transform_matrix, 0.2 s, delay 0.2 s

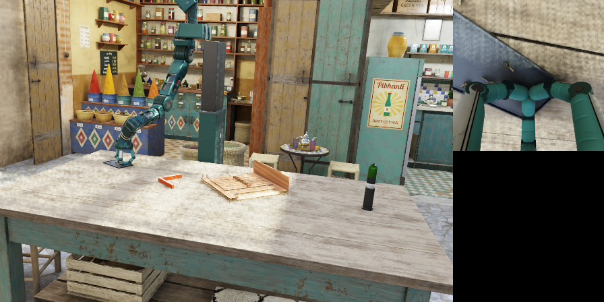R 266 415 3, -1 7 -100, -93 36 3, 1, tips 0 -9 136, 9 5 136, -6 3 134. Base. Camera -733 2298 605, 21 -95 -23, -97 -23 5
matrix: -0.359 -0.933 -0.007 0.266 -0.931 0.358 0.073 0.415 -0.066 0.033 -0.997 0.003; gripper: 0.001; thumb: 0.000 -0.009 0.136; index: 0.009 0.005 0.136; middle: -0.006 0.003 0.134
base: 0.000 0.000 0.000

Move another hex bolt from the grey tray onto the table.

matrix: -0.358 -0.934 -0.009 0.266 -0.932 0.357 0.070 0.413 -0.062 0.033 -0.998 0.011; thumb: 0.000 -0.004 0.133; index: 0.002 0.001 0.131; middle: -0.001 0.000 0.132
